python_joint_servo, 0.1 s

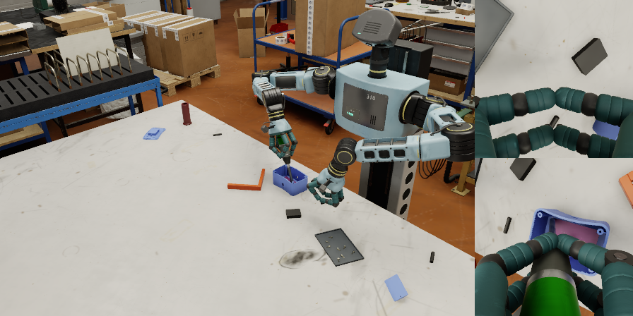R joints 73 65 -68 129 -85 73 -38, 400 -125 138, 12 45 -89, 20 -89 -42, 0, tips 21 -3 125, 19 8 128, -19 9 128, -19 -13 130. L joints 105 50 -112 113 -82 58 -14, 464 115 83, 13 -31 -94, 26 -91 33, 0, tips 19 7 105, 19 -6 104, -19 -7 104, -19 6 104. Torso joints 587. Base. Camera 1330 863 929, -50 -70 -51, -79 61 -6
right.servo_j([1.269, 1.139, -1.179, 2.247, -1.489, 1.271, -0.669])
right.gripper.move(0.000)
right.move_thumb(0.021, -0.003, 0.125)
right.move_index(0.019, 0.008, 0.128)
right.move_middle(-0.019, 0.009, 0.128)
right.move_ring(-0.019, -0.013, 0.130)
left.servo_j([1.837, 0.871, -1.948, 1.971, -1.432, 1.009, -0.244])
left.gripper.move(0.000)
left.move_thumb(0.019, 0.007, 0.105)
left.move_index(0.019, -0.006, 0.104)
left.move_middle(-0.019, -0.007, 0.104)
left.move_ring(-0.019, 0.006, 0.104)
torso.move(0.587)
base.move(0.000, 0.000, 0.000)

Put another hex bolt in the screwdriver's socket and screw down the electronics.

right.servo_j([1.286, 1.193, -1.137, 2.248, -1.408, 1.290, -0.713])
right.move_thumb(0.019, 0.009, 0.118)
right.move_index(0.019, -0.021, 0.108)
right.move_middle(-0.019, -0.020, 0.108)
right.move_ring(-0.019, 0.021, 0.107)
left.servo_j([1.851, 0.827, -1.991, 1.865, -1.407, 1.045, 0.235])
left.gripper.move(0.006)
left.move_thumb(0.019, 0.011, 0.109)
left.move_index(0.019, -0.011, 0.109)
left.move_middle(-0.019, -0.011, 0.109)
left.move_ring(-0.019, 0.011, 0.109)
